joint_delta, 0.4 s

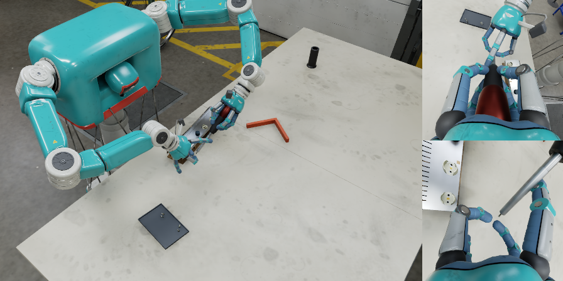R joints 66 39 -71 107 -118 51 -73, 457 -3 77, 24 56 -79, 92 -40 0, 7, tips 0 -10 110, 79 0 120, 0 10 110, -77 0 121. L joints 93 57 -100 92 -21 44 -116, 479 99 169, -12 -77 -63, -59 -45 67, 22, tips 0 19 121, 18 0 122, 0 -17 121, -18 0 121. Torso joints 390. Base. Camera 1098 -713 1091, -45 56 -70, 78 63 0

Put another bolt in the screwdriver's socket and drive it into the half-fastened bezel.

R500500499501499500499500t500500500i499500500m500500500r500500500 L505520505501500520500485t501478487i469501478m504529480r532501477 B500500500
